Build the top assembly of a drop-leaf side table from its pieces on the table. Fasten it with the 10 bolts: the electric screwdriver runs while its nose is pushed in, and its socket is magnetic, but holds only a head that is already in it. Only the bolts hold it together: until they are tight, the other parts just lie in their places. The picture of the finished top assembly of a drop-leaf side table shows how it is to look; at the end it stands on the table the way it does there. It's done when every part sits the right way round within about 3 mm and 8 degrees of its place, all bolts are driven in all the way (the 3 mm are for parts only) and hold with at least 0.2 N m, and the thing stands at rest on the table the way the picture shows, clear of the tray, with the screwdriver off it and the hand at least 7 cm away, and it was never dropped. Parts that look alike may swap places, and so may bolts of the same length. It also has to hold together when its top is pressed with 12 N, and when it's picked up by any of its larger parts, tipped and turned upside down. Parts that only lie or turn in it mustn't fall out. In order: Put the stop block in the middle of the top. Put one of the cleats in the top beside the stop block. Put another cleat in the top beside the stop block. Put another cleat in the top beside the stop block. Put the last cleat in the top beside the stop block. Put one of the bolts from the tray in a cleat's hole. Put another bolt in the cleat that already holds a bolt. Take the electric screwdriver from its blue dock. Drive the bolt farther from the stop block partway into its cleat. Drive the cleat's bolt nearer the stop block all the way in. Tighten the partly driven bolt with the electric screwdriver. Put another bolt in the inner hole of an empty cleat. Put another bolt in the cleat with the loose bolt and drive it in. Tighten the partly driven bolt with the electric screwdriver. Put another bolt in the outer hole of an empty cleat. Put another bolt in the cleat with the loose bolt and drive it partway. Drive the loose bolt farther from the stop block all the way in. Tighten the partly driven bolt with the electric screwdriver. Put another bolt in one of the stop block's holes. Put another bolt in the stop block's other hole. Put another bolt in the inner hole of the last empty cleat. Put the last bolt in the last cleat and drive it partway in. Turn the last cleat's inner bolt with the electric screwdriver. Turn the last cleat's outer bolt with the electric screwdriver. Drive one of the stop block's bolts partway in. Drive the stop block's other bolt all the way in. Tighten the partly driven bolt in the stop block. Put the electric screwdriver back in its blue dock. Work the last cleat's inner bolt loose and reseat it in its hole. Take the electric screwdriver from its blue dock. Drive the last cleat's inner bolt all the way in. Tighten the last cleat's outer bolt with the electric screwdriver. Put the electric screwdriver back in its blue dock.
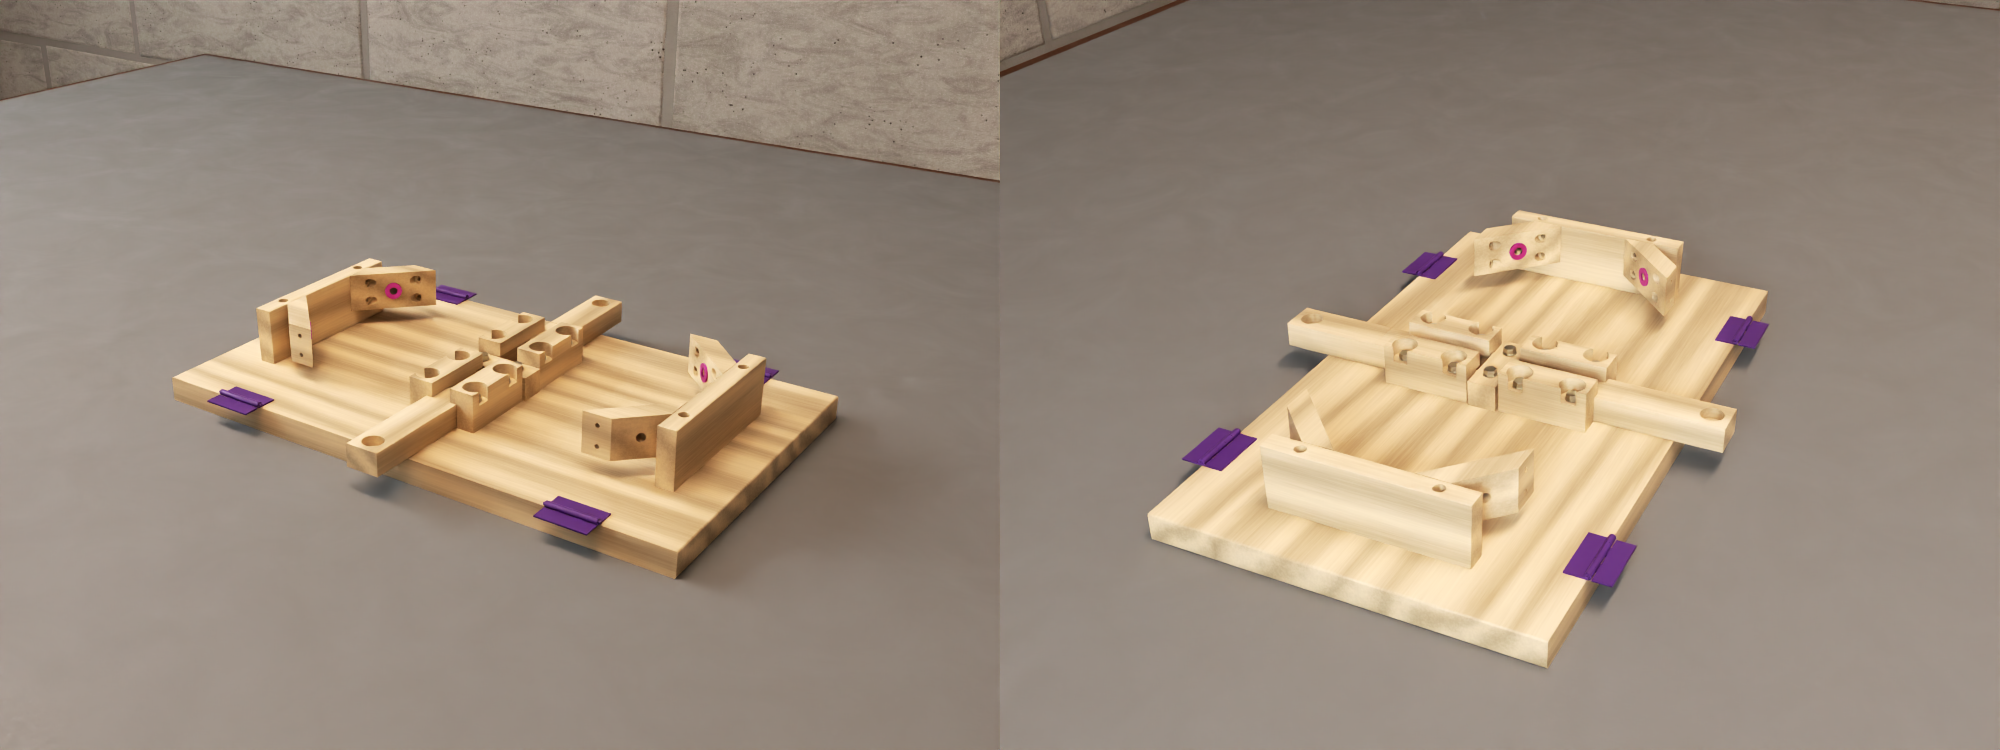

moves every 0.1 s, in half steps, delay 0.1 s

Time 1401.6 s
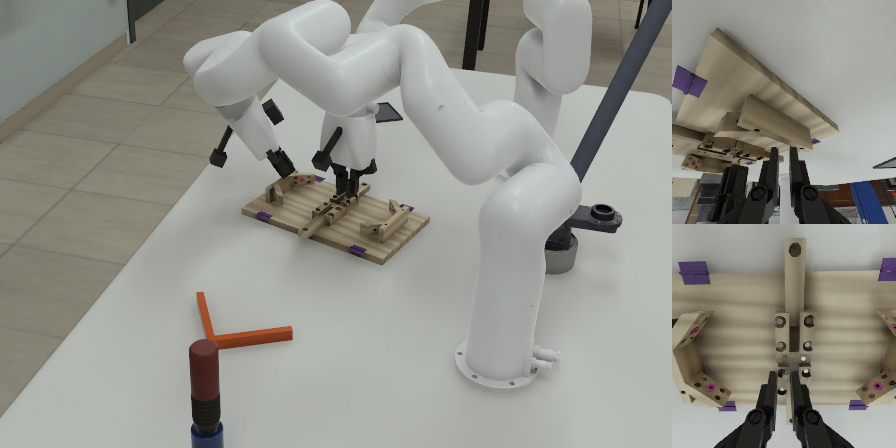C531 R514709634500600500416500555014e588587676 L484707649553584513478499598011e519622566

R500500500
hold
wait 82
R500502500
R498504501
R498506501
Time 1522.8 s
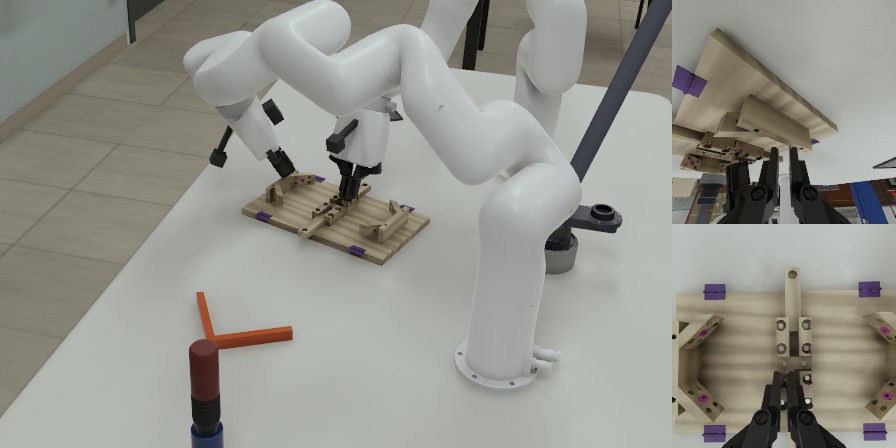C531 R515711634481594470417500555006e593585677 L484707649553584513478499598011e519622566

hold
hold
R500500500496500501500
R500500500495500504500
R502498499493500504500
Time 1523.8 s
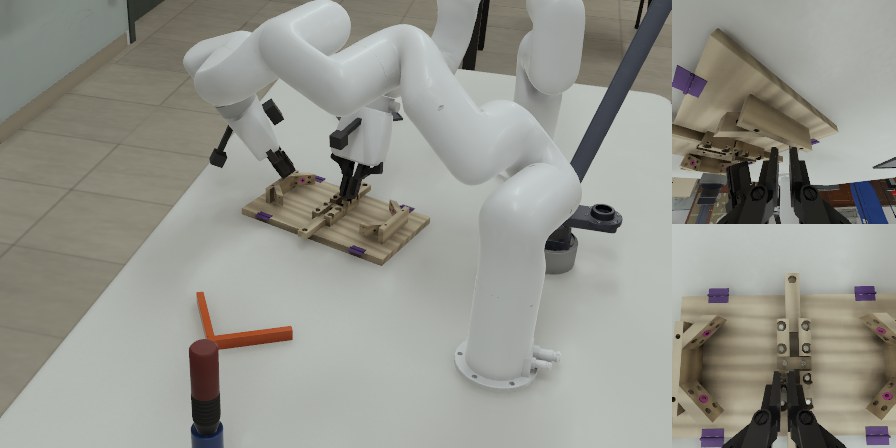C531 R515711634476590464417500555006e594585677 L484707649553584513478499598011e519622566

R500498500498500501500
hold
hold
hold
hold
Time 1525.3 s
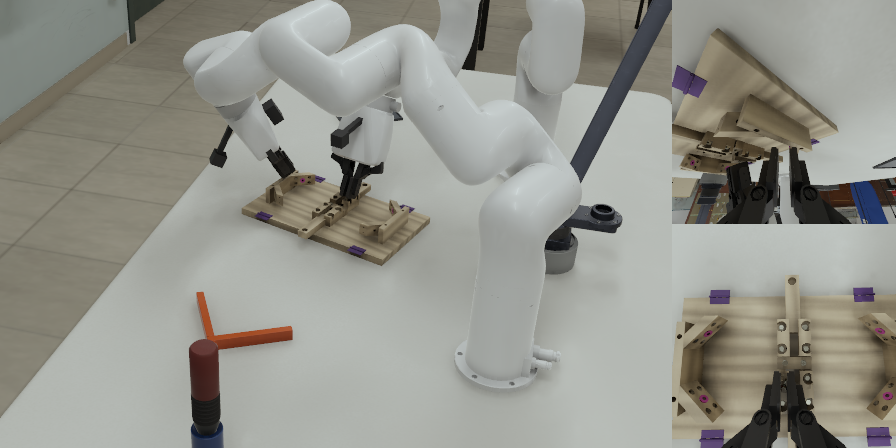C531 R515710634475589462417500555006e594585677 L484707649553584513478499598011e519622566

R499498498493500504500
R497498499491500505500
R497498499493500504500
R497498499495500504500
hold
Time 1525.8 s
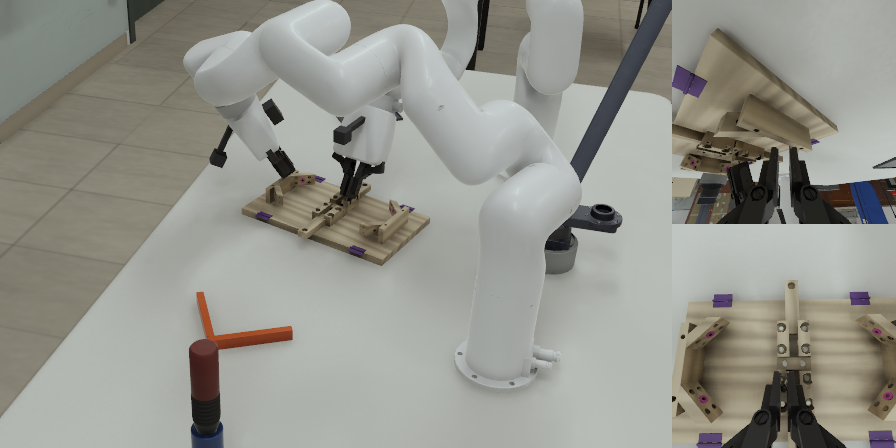C531 R515710635472586458417500555006e594585678 L484707649553584513478499598011e519622566

hold
hold
hold
hold
hold
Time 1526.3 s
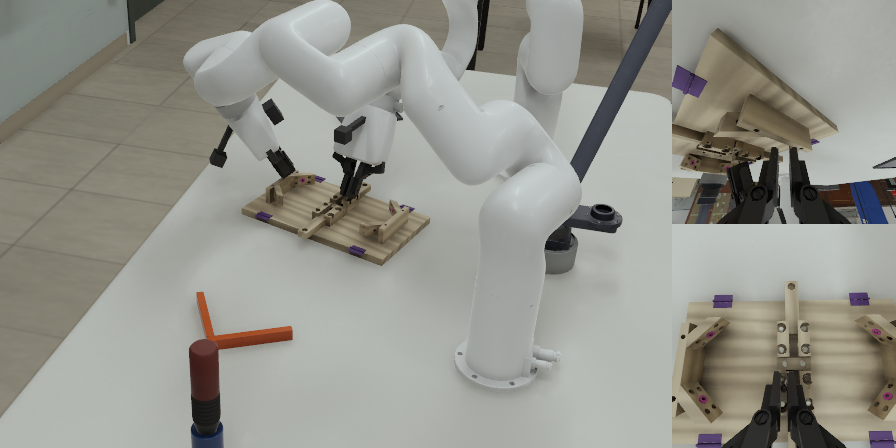C531 R515710635472586458417500555006e594585678 L484707649553584513478499598011e519622566

hold
hold
hold
hold
hold
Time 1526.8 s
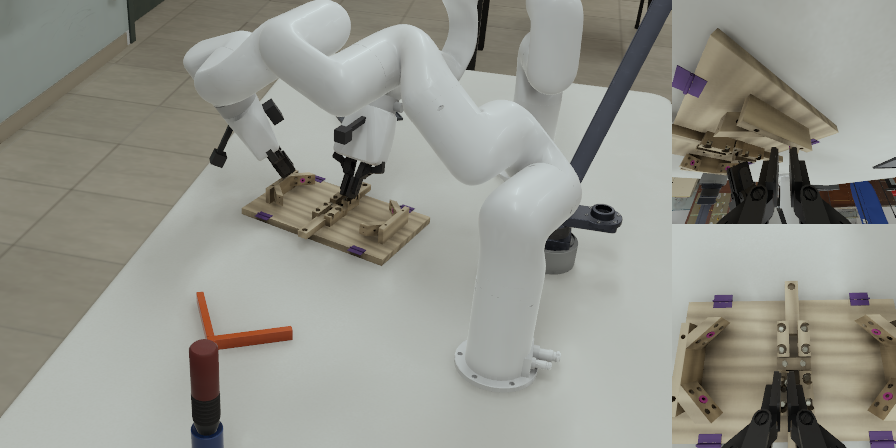C531 R515710635472586458417500555006e594585678 L484707649553584513478499598011e519622566

hold
hold
hold
hold
hold
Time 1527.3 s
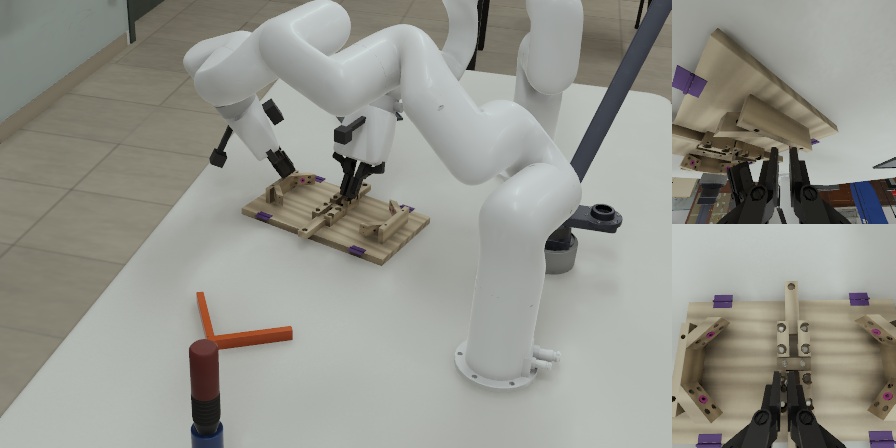C531 R515710635472586458417500555006e594585678 L484707649553584513478499598011e519622566

hold
hold
hold
hold
hold
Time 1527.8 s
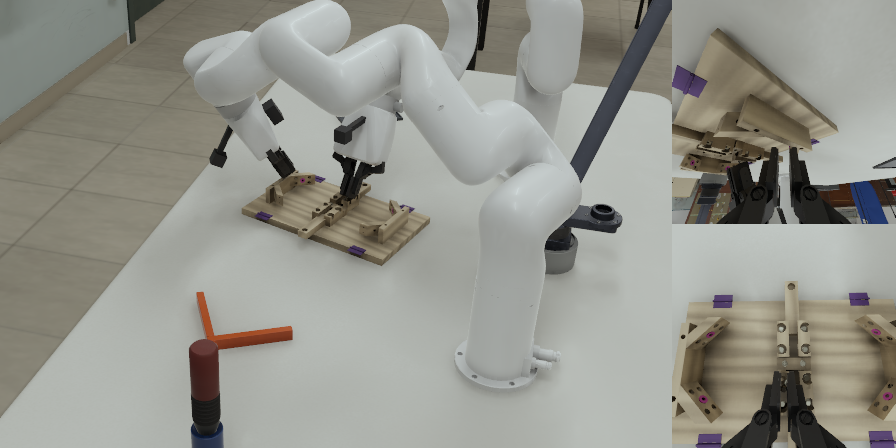C531 R515710635472586458417500555006e594585678 L484707649553584513478499598011e519622566

hold
hold
hold
hold
hold
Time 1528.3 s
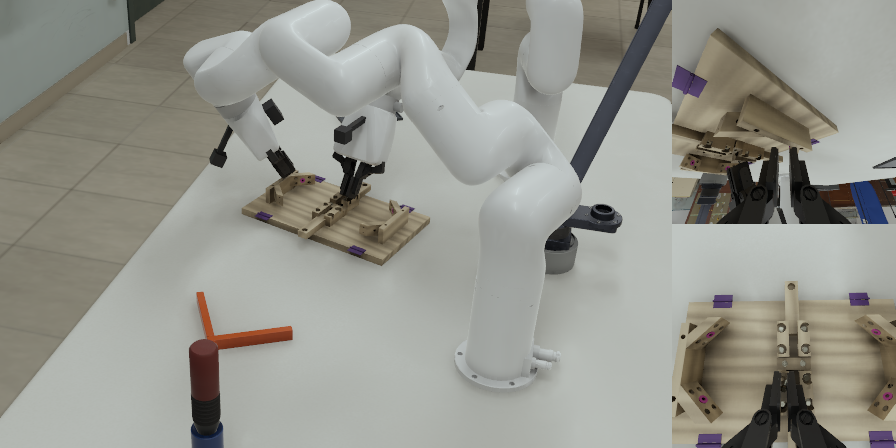C531 R515710635472586458417500555006e594585678 L484707649553584513478499598011e519622566

hold
hold
hold
hold
hold
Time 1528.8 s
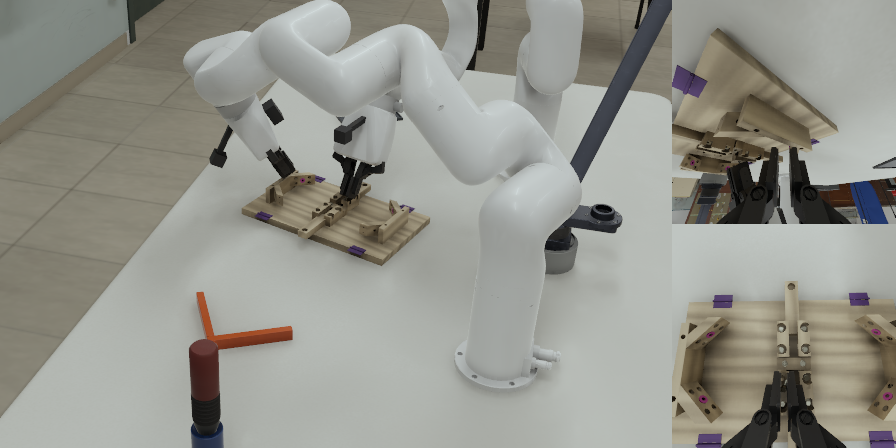C531 R515710635472586458417500555006e594585678 L484707649553584513478499598011e519622566

hold
hold
hold
hold
hold
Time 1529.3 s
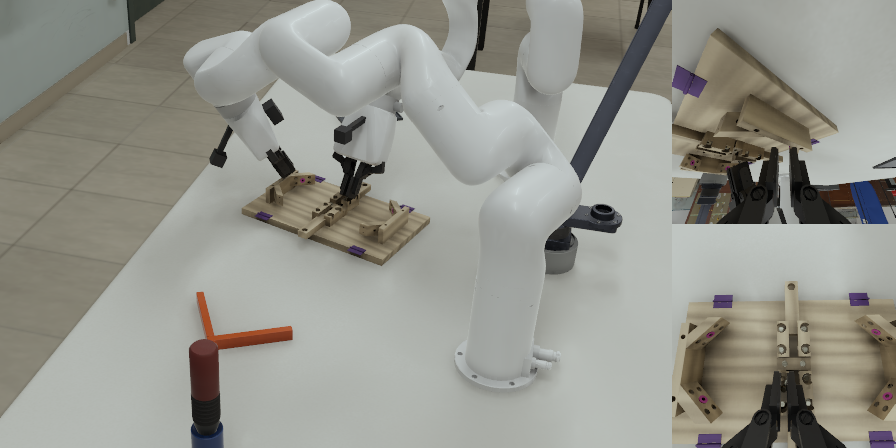C531 R515710635472586458417500555006e594585678 L484707649553584513478499598011e519622566

hold
hold
hold
hold
hold
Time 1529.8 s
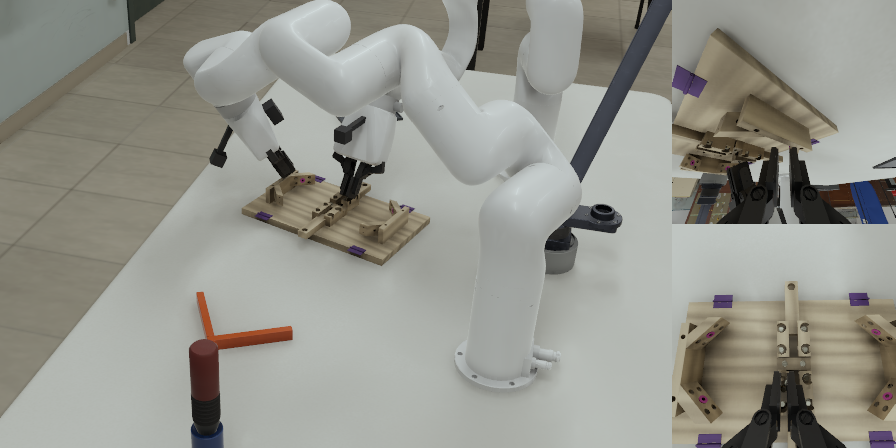C531 R515710635472586458417500555006e594585678 L484707649553584513478499598011e519622566

hold
hold
hold
hold
hold
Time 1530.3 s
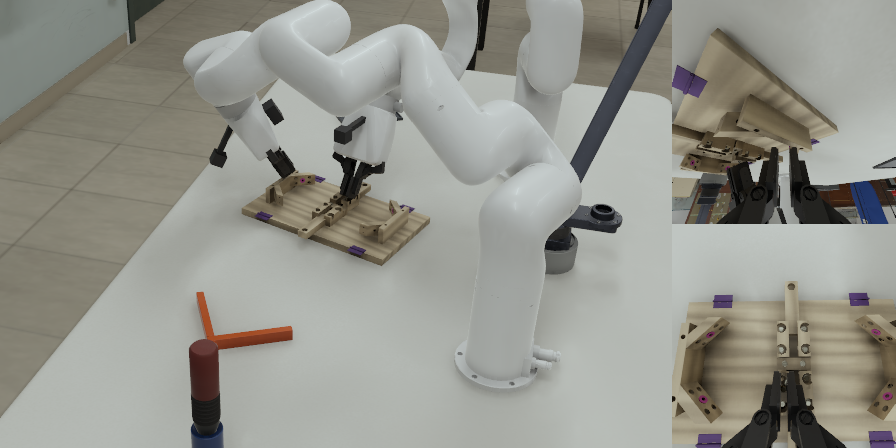C531 R515710635472586458417500555006e594585678 L484707649553584513478499598011e519622566

hold
hold
hold
hold
hold
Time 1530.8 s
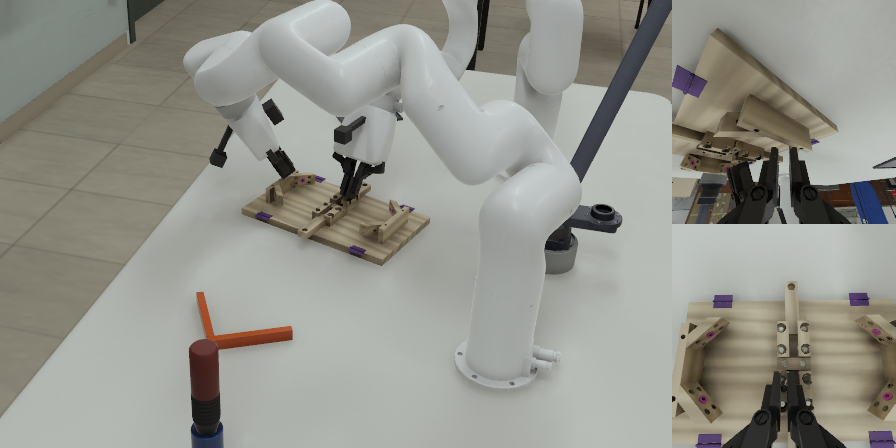C531 R515710635472586458417500555006e594585678 L484707649553584513478499598011e519622566

hold
hold
hold
hold
hold
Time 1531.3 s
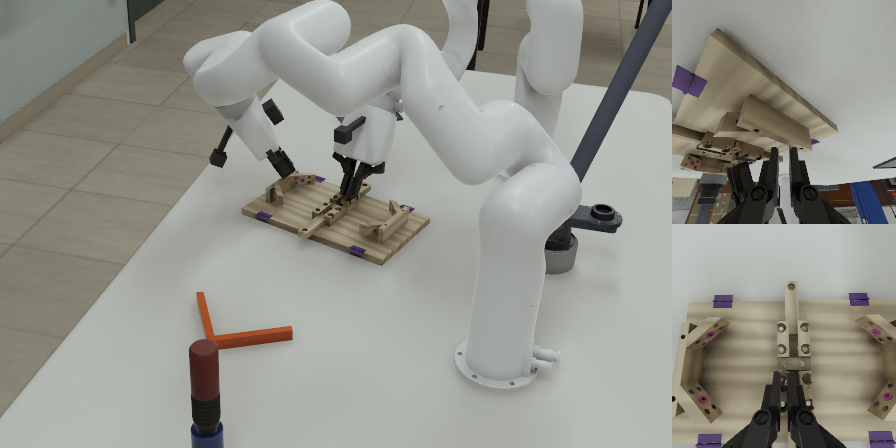C531 R515710635472586458417500555006e594585678 L484707649553584513478499598011e519622566

hold
hold
hold
hold
hold
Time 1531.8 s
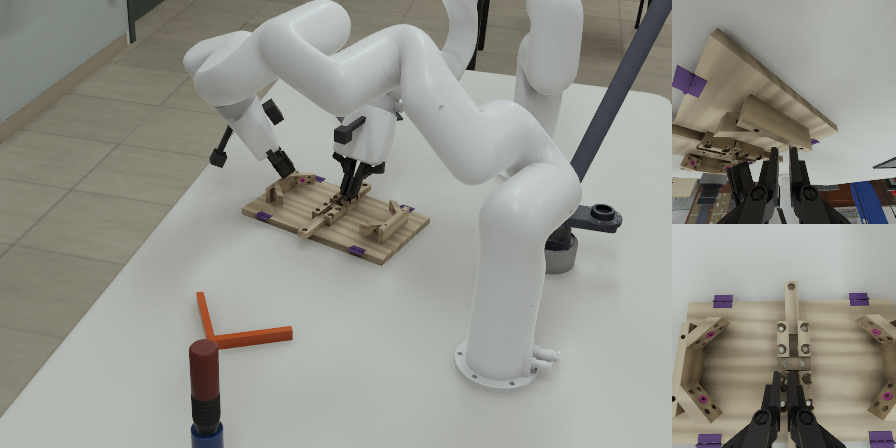C531 R515710635472586458417500555006e594585678 L484707649553584513478499598011e519622566

hold
hold
hold
hold
hold
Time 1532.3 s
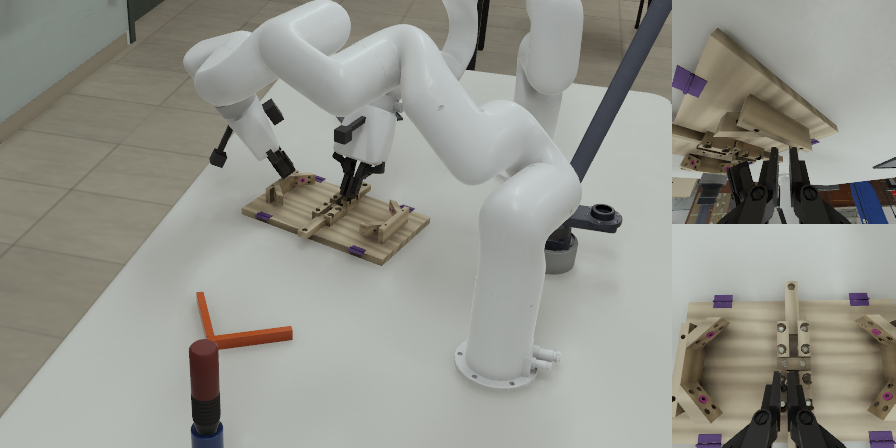C531 R515710635472586458417500555006e594585678 L484707649553584513478499598011e519622566

hold
hold
hold
hold
hold
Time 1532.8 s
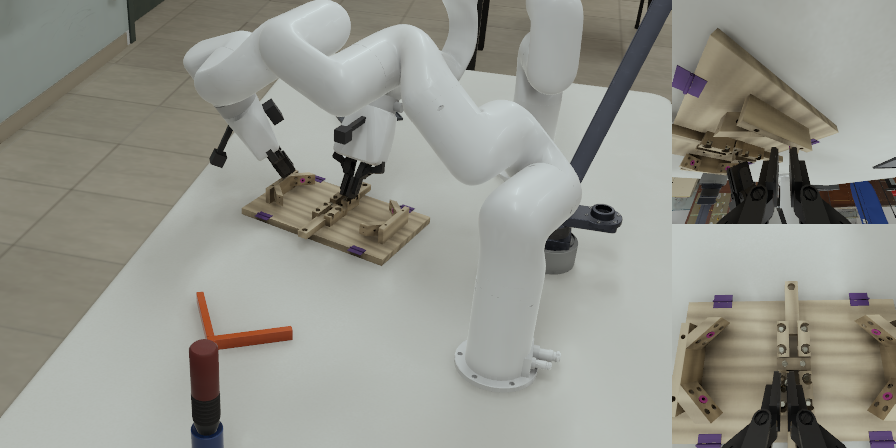C531 R515710635472586458417500555006e594585678 L484707649553584513478499598011e519622566

hold
hold
hold
hold
hold
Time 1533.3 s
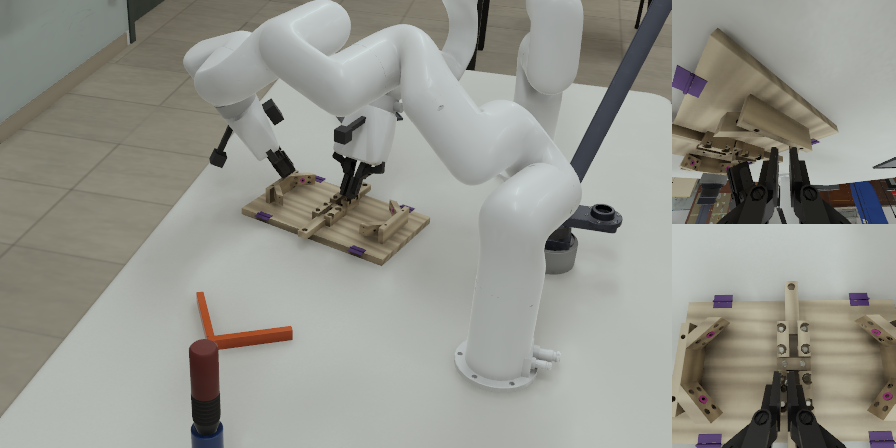C531 R515710635472586458417500555006e594585678 L484707649553584513478499598011e519622566

hold
hold
hold
hold
hold
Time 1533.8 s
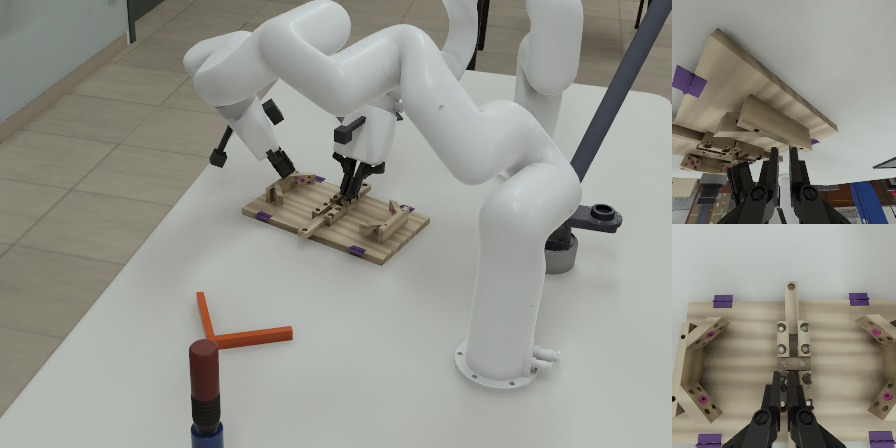C531 R515710635472586458417500555006e594585678 L484707649553584513478499598011e519622566

hold
hold
hold
hold
hold
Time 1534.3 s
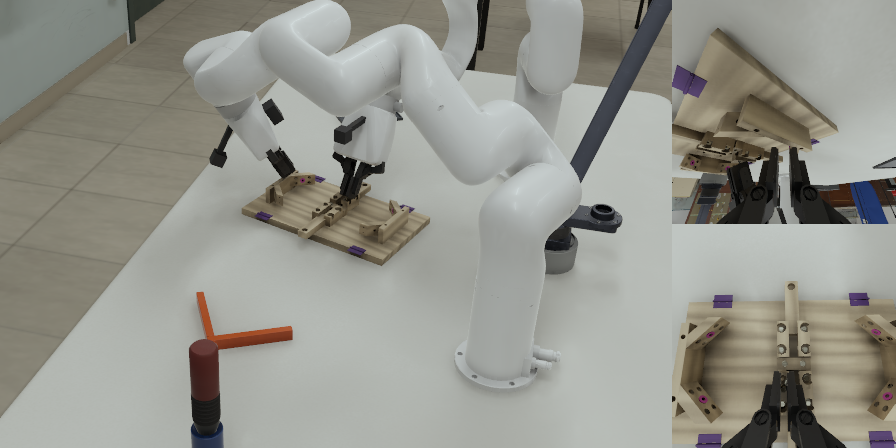C531 R515710635472586458417500555006e594585678 L484707649553584513478499598011e519622566

hold
hold
hold
hold
R497498499500500500500
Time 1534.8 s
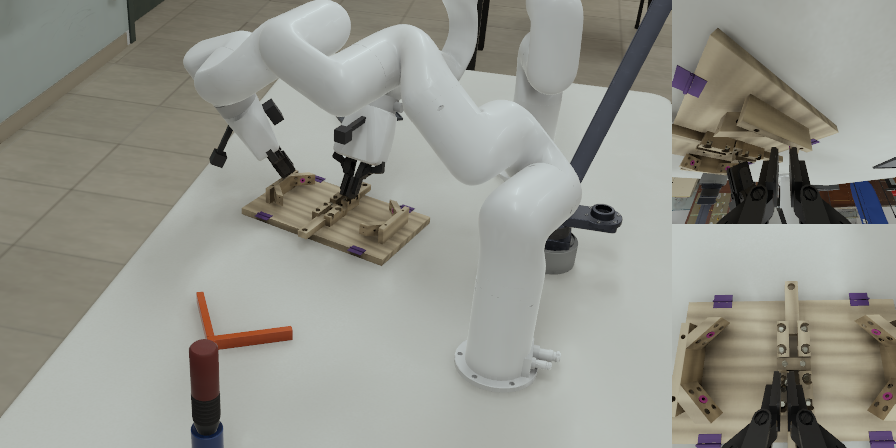C531 R515710635472586458417500555006e594585678 L484707649553584513478499598011e519622566

R497500499505500496500
R497500497508500493500
R499500496510500493500
R498498494512500492500
R496500495512500492500
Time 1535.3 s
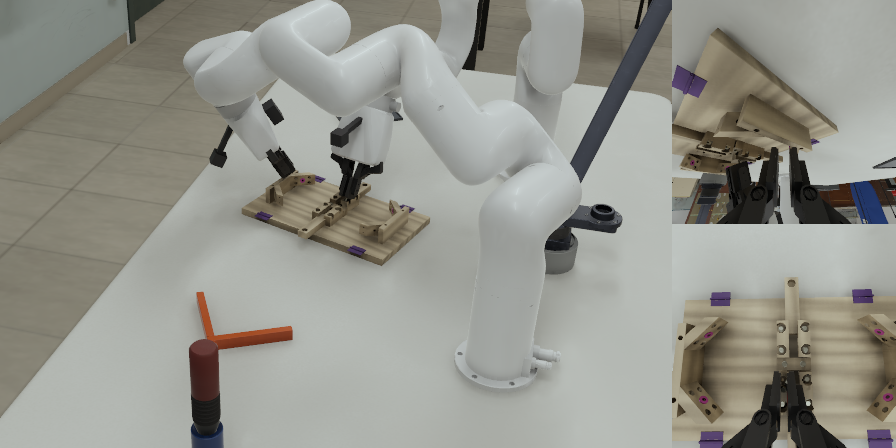C531 R515710634477590464417501555006e594585677 L484707649553584513478499598011e519622566

R496500495512500492500
R496500495513498494500
R496500495513498494500
R496500495512500492500
R496500495510500493500
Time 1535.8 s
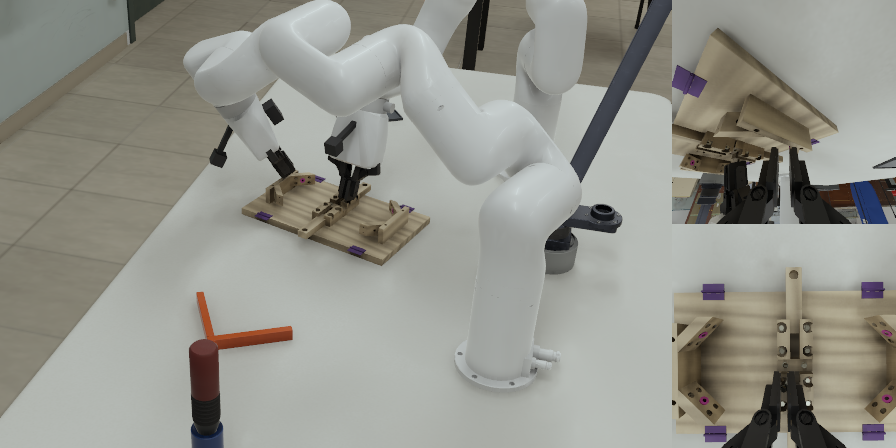C531 R514711633484596475416500555006e592585677 L484707649553584513478499598011e519622566

R497500497508500493500
R499500496509500495500
R499500496509500495500
R499500496509500495500
R497500497506500494500
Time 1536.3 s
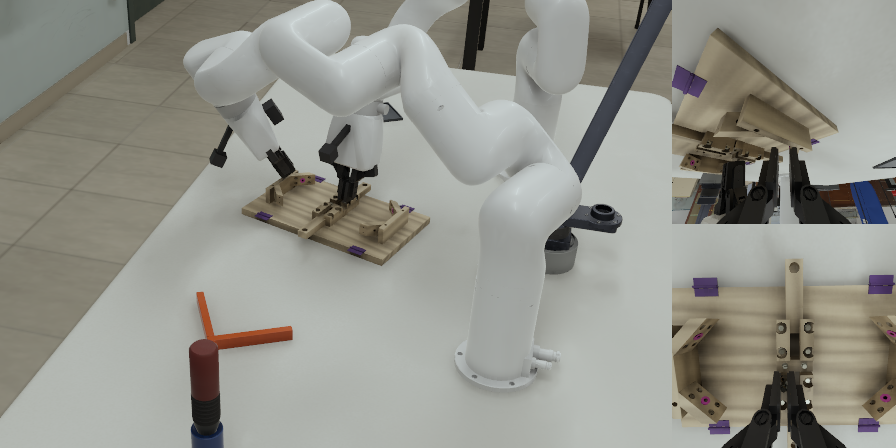C531 R514711632489598484417500555006e590586677 L484707649553584513478499598011e519622566

R499500498507500496500
hold
hold
hold
hold
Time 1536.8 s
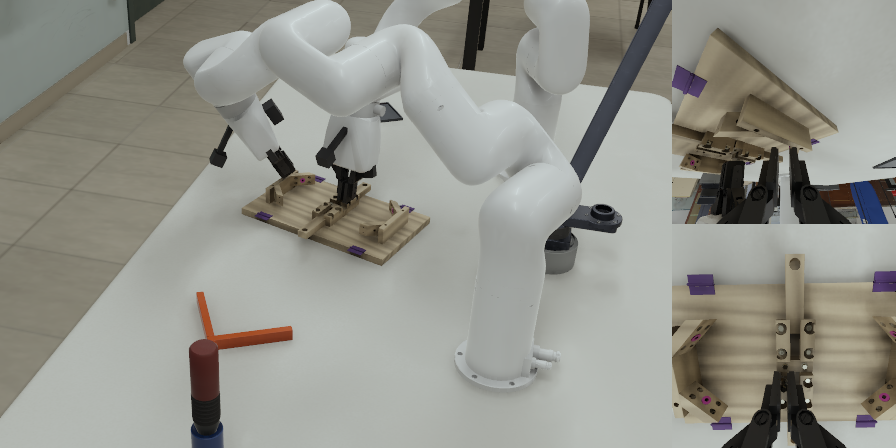C531 R514711632492599488417500555006e590586677 L484707649553584513478499598011e519622566

hold
R498500501501500497514
R498500501501500497508
R500500500500500500500
hold
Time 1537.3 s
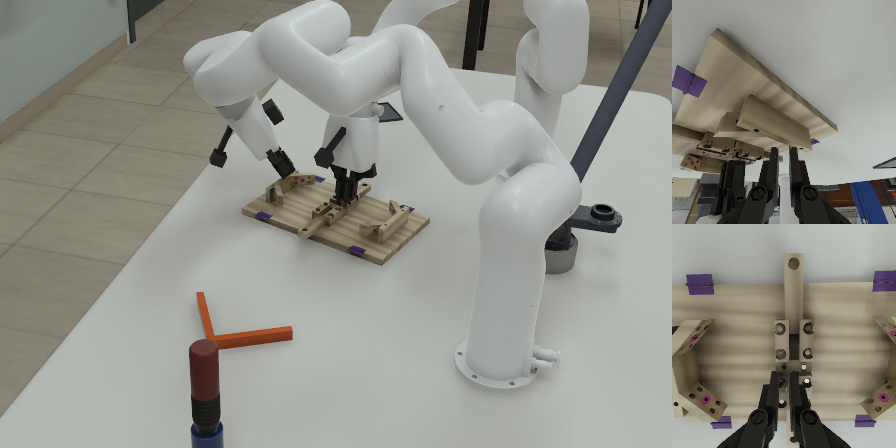C531 R514711632493599488417500555017e589586677 L484707649553584513478499598011e519622566

hold
hold
hold
hold
hold
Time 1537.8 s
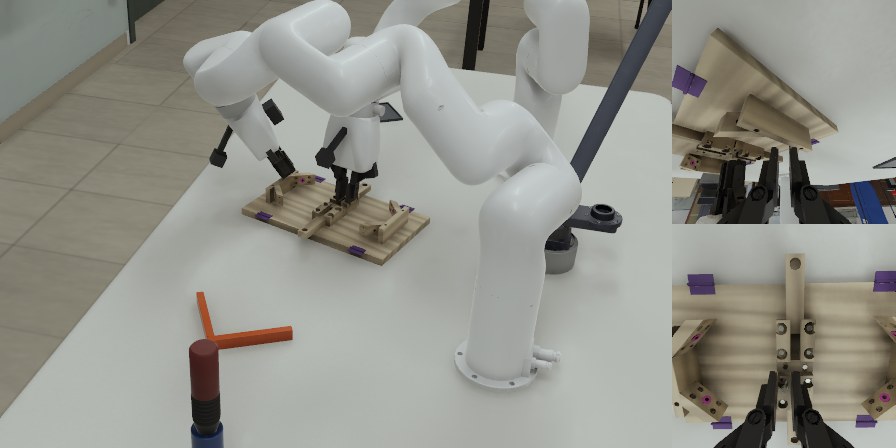C531 R514711632492599488417500555014e589586677 L484707649553584513478499598011e519622566

hold
hold
hold
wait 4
R500498500502500499500
R500496500505500496500
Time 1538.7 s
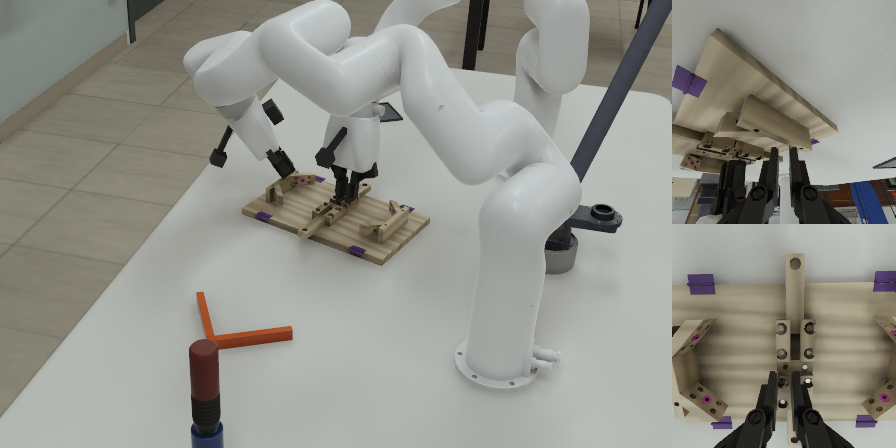C531 R514711632493599489417500555014e589586677 L484707649553584513478499598011e519622566

R500490500508500493500
R501486502510500493500
R501484502512500492500
R501486502512500492500
R501492502509500495500
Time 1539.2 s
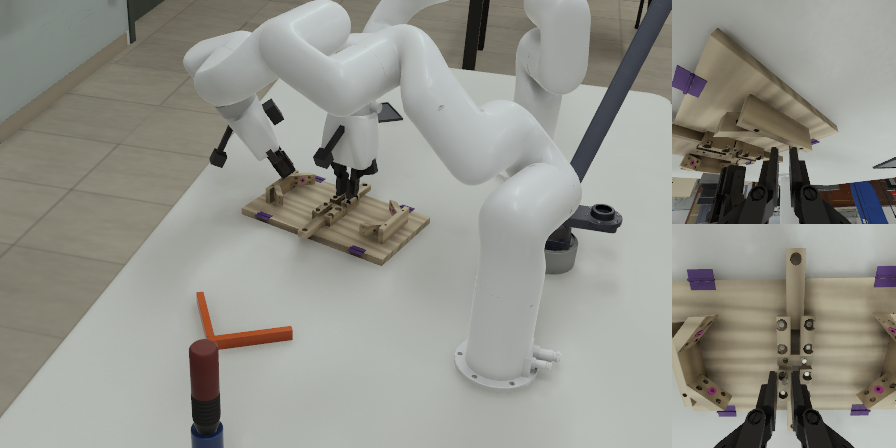C531 R514708633499600498417500555014e589586676 L484707649553584513478499598011e519622566

R501496502505500496500
hold
hold
hold
hold
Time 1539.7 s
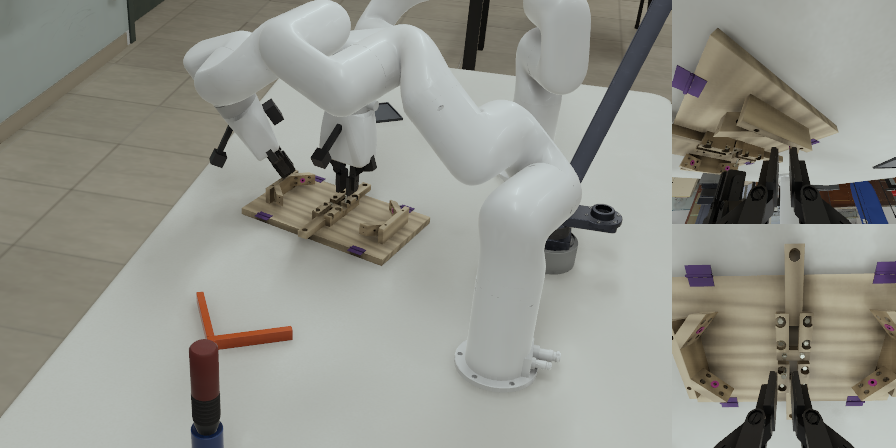C531 R514707633500600500417500555014e589586676 L484707649553584513478499598011e519622566

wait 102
L501504497
L501506497
L501506497
L501506497
L501508497
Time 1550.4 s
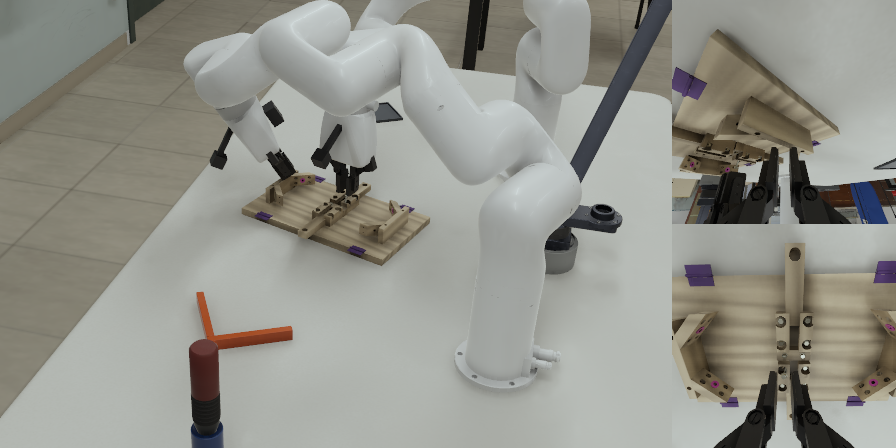C531 R514707633500600500417500555014e589586676 L484708648553584513478499598011e519621566

L501506497
L502506499
L504510499
L503512497
L503512497
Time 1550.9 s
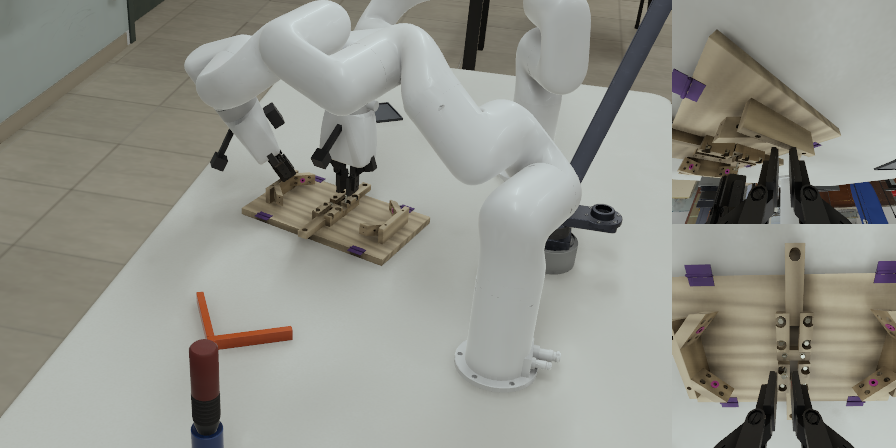C531 R514707633500600500417500555014e589586676 L484708648553584513478498598011e519621566

hold
hold
hold
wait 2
L503514497
hold
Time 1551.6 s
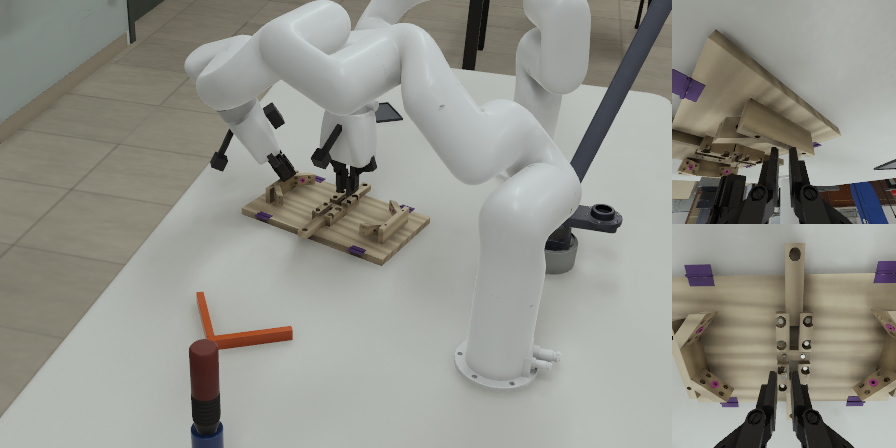C531 R514707633500600500417500555014e589586676 L484708648553584513478498598011e519621566

L503516497
L505518494
L505520494
L505524494
hold
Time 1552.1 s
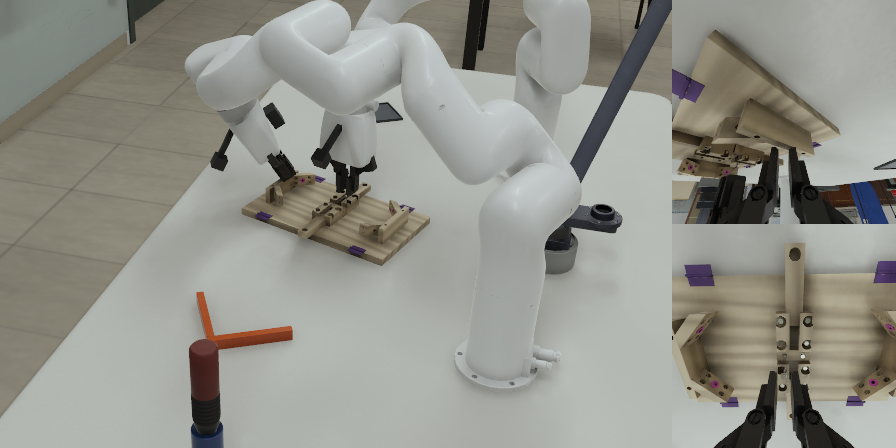C531 R514707633500600500417500555014e589586676 L484708648553584514478498598011e519621566

hold
L506524494
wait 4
L506526494
L506528494
L506530492
L508532491
L508534491
hold
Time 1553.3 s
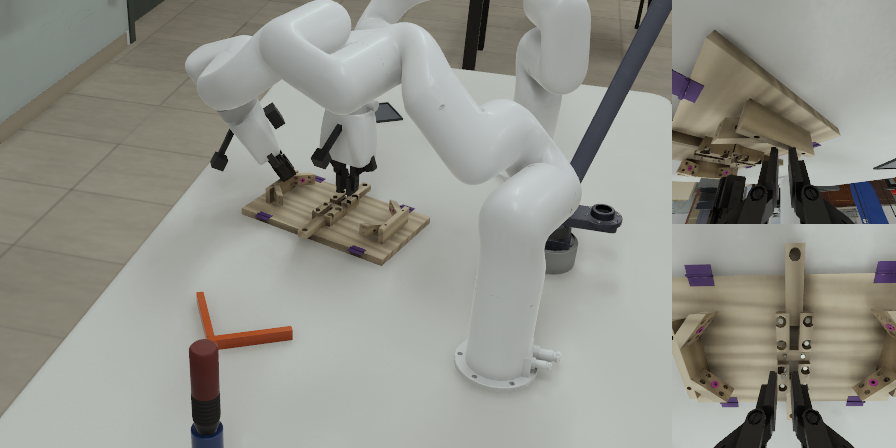C531 R514707633500600500417500555014e589586676 L484708648552584514478498598011e520620566

hold
hold
hold
hold
hold
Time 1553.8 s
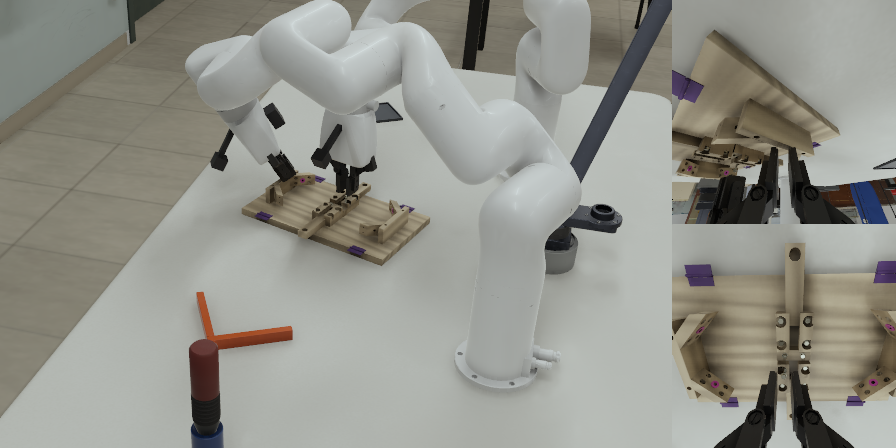C531 R514707633500600500417500555014e589586676 L484708648553584514478498597011e520620566

hold
hold
hold
hold
hold
hold
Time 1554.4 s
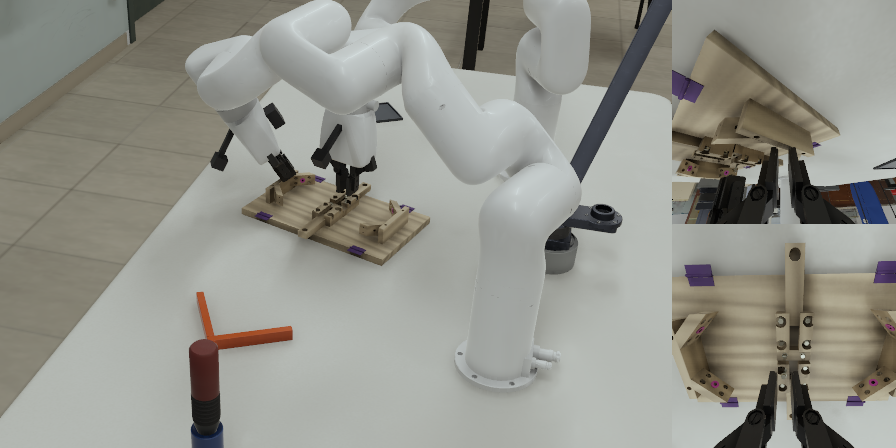C531 R514707633500600500417500555014e589586676 L484708648553584514478498597011e520620566

hold
hold
hold
hold
hold
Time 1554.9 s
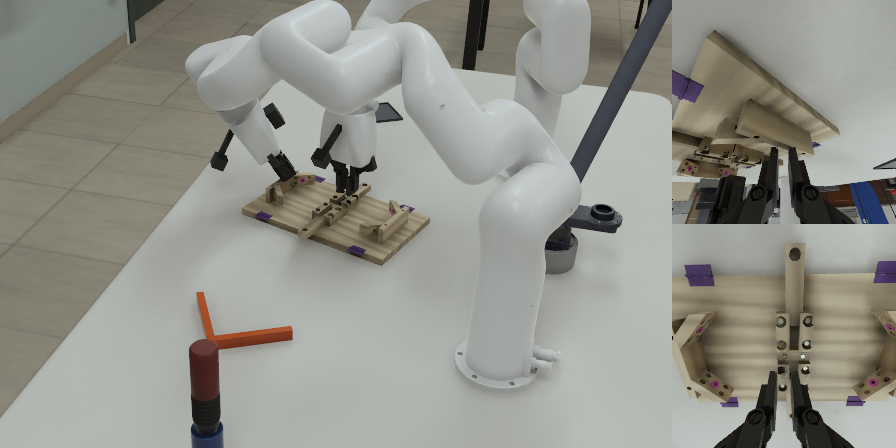C531 R514707633500600500417500555014e589586676 L484708648553584514478498597011e520620566

hold
hold
hold
hold
hold
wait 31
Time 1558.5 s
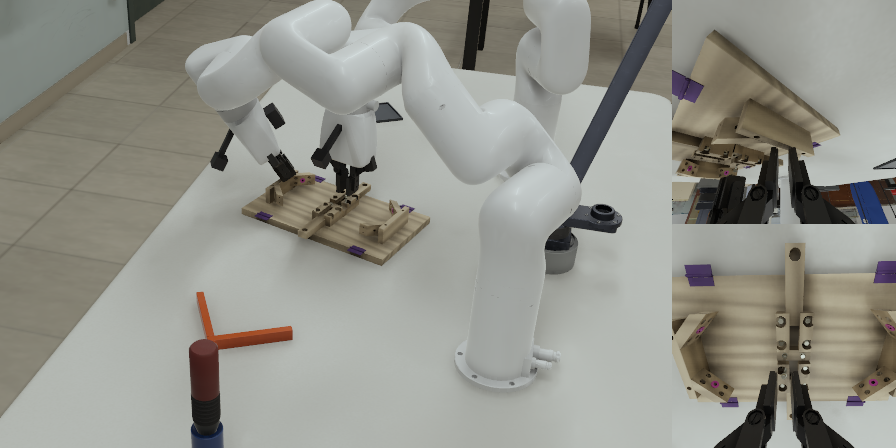C531 R514707633500600500417500555014e589586676 L484708648552584514478498597011e520620566

hold
hold
hold
hold
hold
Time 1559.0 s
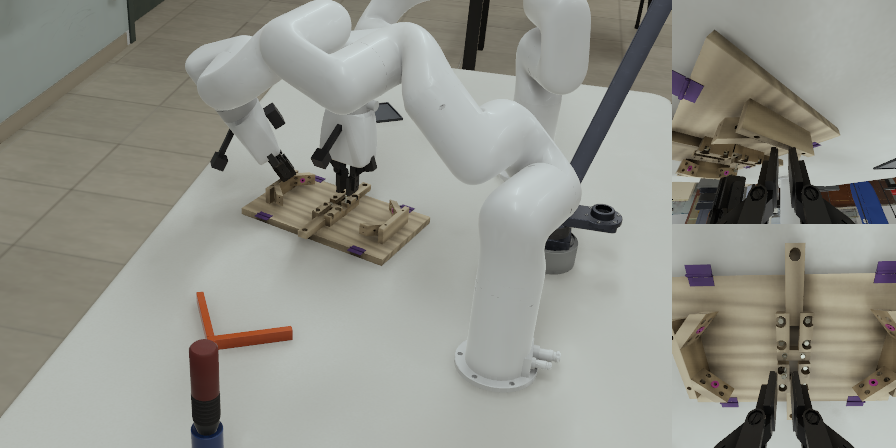C531 R514707633500600500417500555014e589586676 L484708648552584514478498597011e520620566

R502502499501500502500
R502502499503500503500
R502504499508500506500
R499506498512500511500 L507536489
R501508497512500513500
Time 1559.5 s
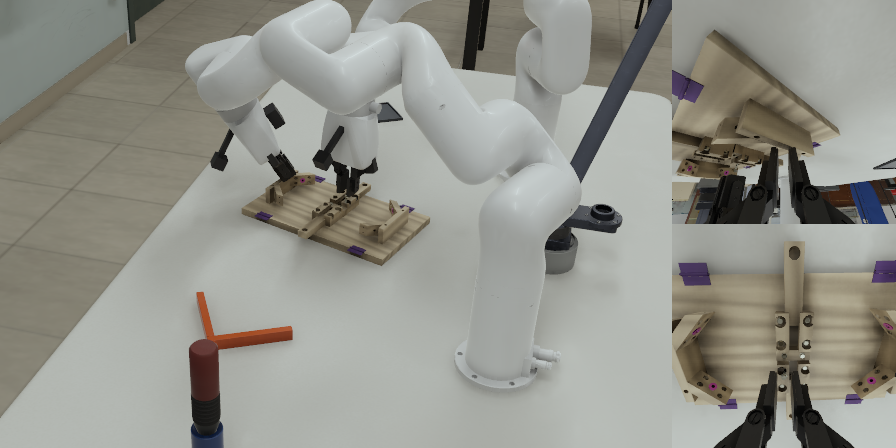C531 R514708633496600505417494555014e589586675 L484708648552584514478497598011e520620566

R503506497514500512500
R501504497511500509500
R501504497506500506500
R501502502503500503500
R500500500
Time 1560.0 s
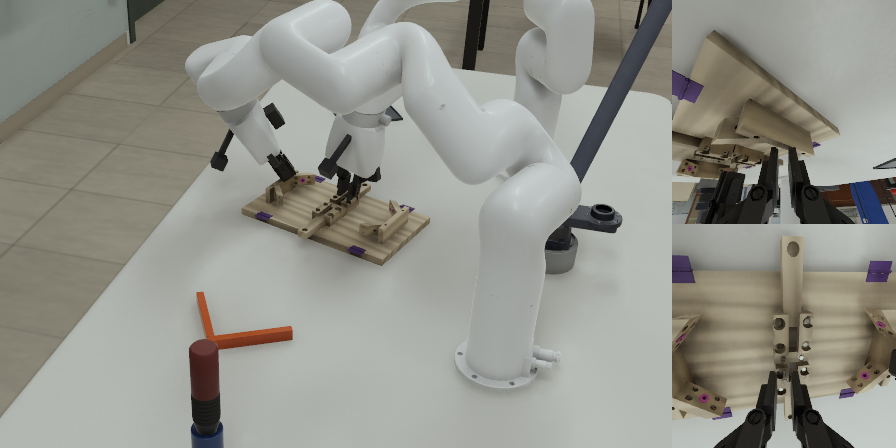C531 R514709632489599513418483554014e589586674 L484708648553584514478497597011e520620566

hold
hold
hold
hold
hold
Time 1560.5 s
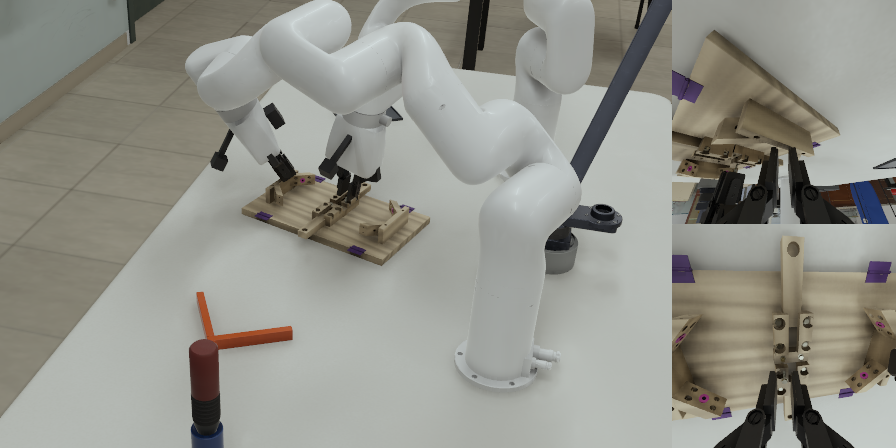C531 R514709632489599513418483554014e589586674 L484708648553584514478497597011e520620566

hold
hold
hold
hold
hold
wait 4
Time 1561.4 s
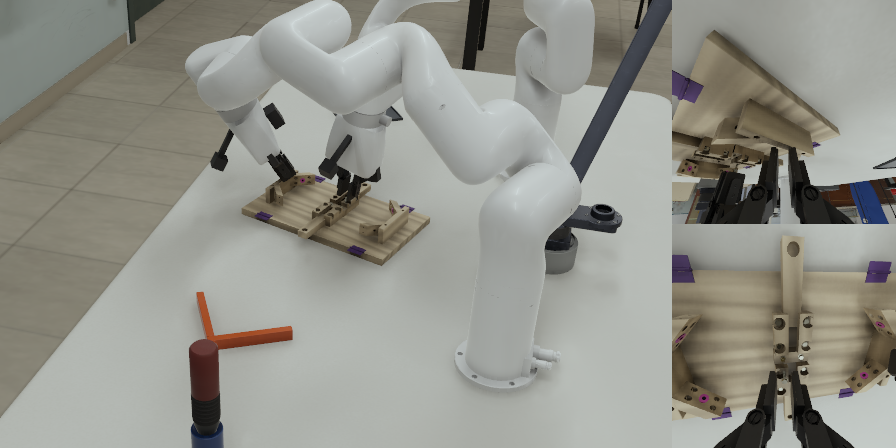C531 R514709632489599513418483554014e589586674 L484708648553584514478497597011e520620566

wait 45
R500502500
R500506500
R499508503
R499508503
R499506503
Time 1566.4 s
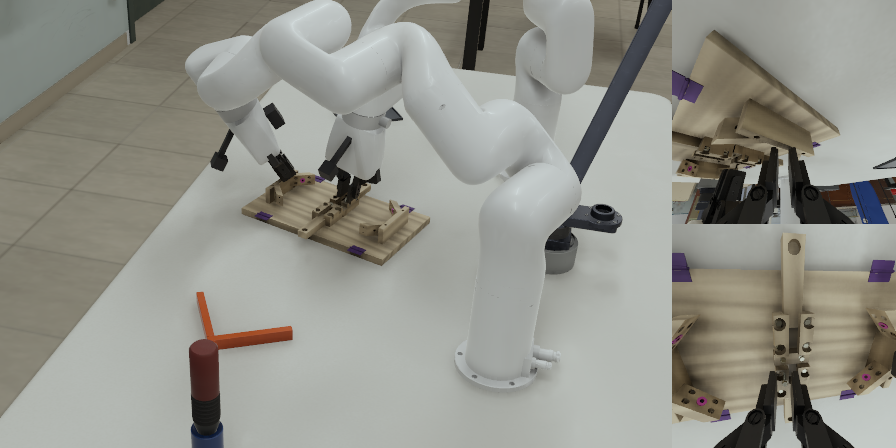C531 R514710632489599513418483554014e588587674 L484708648553584514478497597011e520620566

R500506500
hold
hold
hold
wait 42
R500500500500500500486
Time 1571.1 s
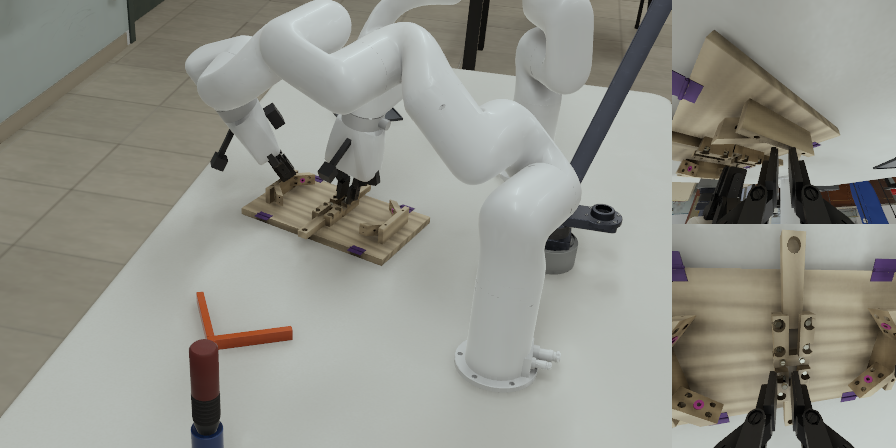C531 R514711632489599513418483554014e588587674 L484708648553584514478497597011e520620566

hold
hold
hold
hold
hold
